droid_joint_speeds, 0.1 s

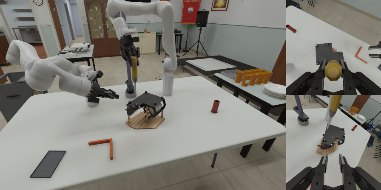R joints -36 61 -74 72 3 86 116, 497 -171 1054, -39 71 -59, 70 64 32, 30. L joints 47 25 -39 69 43 103 71, 350 -26 1173, 43 25 -87, 50 -86 0, 32. Camera 1146 -181 1410, -85 22 -49, 25 97 -1

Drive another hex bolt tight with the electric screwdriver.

[0.00, 0.00, 0.00, 0.00, 0.00, 0.00, 0.00, 0.65, 0.17, 0.34, 0.10, -0.51, 0.21, 0.13, 0.19, 0.74]
